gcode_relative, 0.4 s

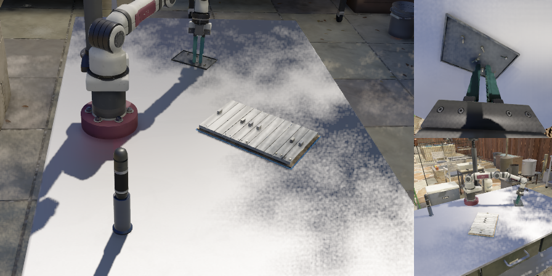R 312 416 17, -5 -24 -97, 98 -19 0, 11. Camera 69 -1439 925, 13 82 -56, 99 -12 7

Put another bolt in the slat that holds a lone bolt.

G91 G1 X0.0 Y0.0 Z0.0 A0.0 B0.0 C0.0 S0.0
